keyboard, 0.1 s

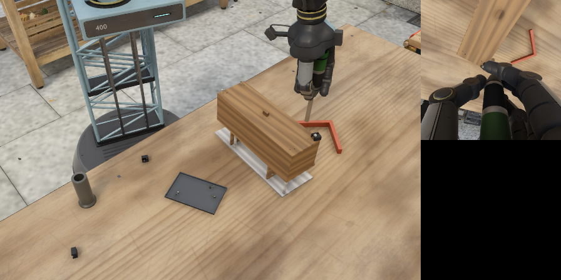R 239 575 757, 16 99 -4, 43 -4 90, 24, tips 0 -19 176, 30 -3 174, 0 28 178, -30 1 176. Base. Camera 1638, 0 71 71, 100 0 0

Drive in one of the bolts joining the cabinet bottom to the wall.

> d11 s10 x15
